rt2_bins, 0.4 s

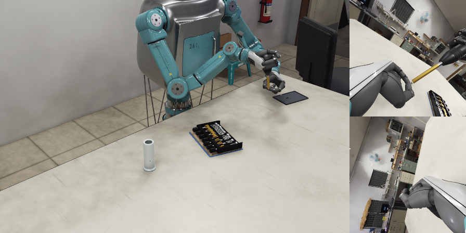R 572 35 315, 73 62 28, 67 -61 -41, 0, tips 36 63 103, 20 35 72, 6 34 71. L 495 82 125, 8 -97 -23, -99 -10 10, 0, tips 18 -41 105, 19 -53 107, 7 -46 62. Base. Camera 1350 -1232 823, -65 58 -48, 67 75 0

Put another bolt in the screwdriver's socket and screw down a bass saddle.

0 128 128 128 128 128 128 255 128 128 128 128 128 128 128 127 127 129 127 130 114 119 125 255 128 128 128 128 128 128 128 128 128 128 128 128
